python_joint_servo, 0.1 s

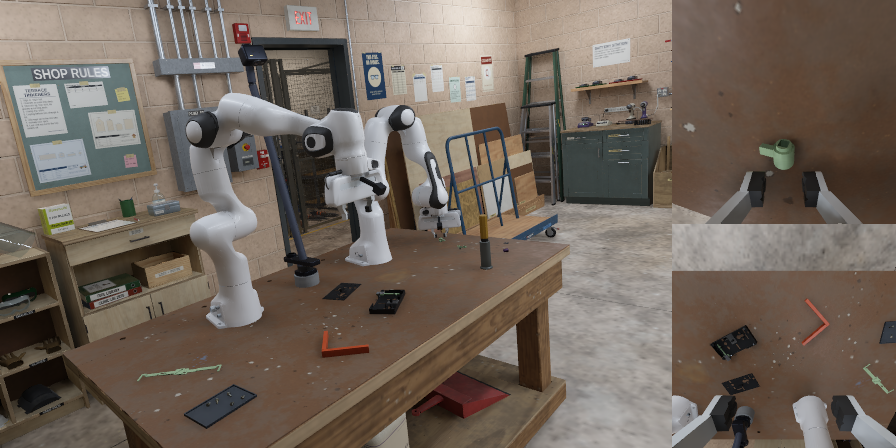R joints 10 -7 5 119 1 68 15, 560 -218 381, 0 0 -100, 0 -100 0, 80. L joints -71 17 -3 157 8 6 -136, 154 727 30, 0 0 -100, -81 -59 0, 30. Camera 1510 -1163 643, -73 66 -21, 69 72 -13
right.servo_j([0.182, -0.119, 0.091, 2.077, 0.012, 1.182, 0.267])
right.gripper.move(0.080)
left.servo_j([-1.231, 0.304, -0.051, 2.741, 0.148, 0.100, -2.370])
left.gripper.move(0.030)

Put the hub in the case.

left.servo_j([-1.243, 0.331, -0.038, 2.733, 0.152, 0.081, -2.375])
